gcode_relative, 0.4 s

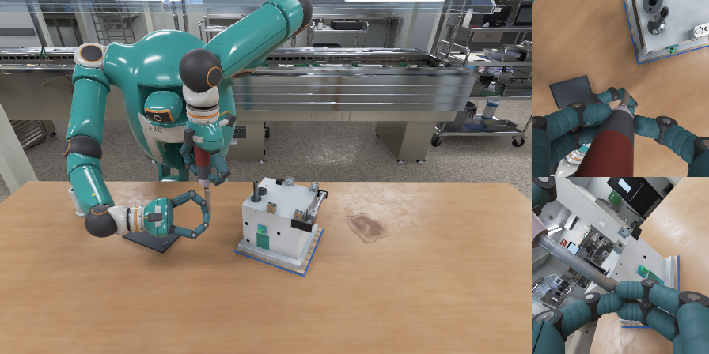R 508 188 152, -22 97 -8, 67 8 -74, 0, tips 0 -6 129, 12 5 130, -12 4 130. L 510 190 258, -12 -8 -99, 66 74 -14, 21, tips 0 20 129, 12 -16 130, -12 -21 130. Base. Camera 1057 323 607, -84 0 -54, 0 100 0

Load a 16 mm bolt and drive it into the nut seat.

T2 G91 G1 X0.2 Y-1.1 Z6.1 A0.0 B0.0 C0.0 S6.1
